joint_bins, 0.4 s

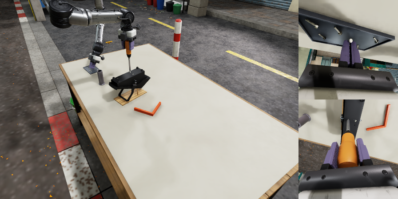R joints 62 24 -82 86 65 -84 -30, 536 -93 349, 0 1 -100, 100 2 0, 37. L joints -16 24 -58 83 35 -36 111, 45 50 29, -14 -51 -85, 97 -25 -1, 2. Torso joints 636. Base. Camera 1166 -1004 788, -37 70 -61, 88 47 0

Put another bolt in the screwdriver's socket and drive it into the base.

128 129 128 130 128 127 128 0 130 129 131 157 85 82 149 1 127 128 128 128
